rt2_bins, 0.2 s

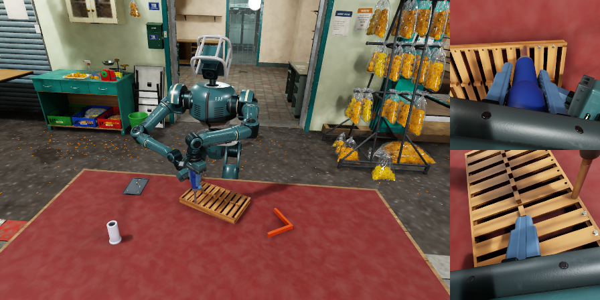R 478 51 819, 33 74 -59, 92 -40 0, 0. L 570 61 916, 0 0 -100, -52 -85 0, 36. Base. Camera 1544 399 1625, -87 -18 -47, -22 98 3

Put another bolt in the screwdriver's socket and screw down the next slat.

0 128 128 124 128 128 128 254 128 128 132 128 128 128 255 128 128 128
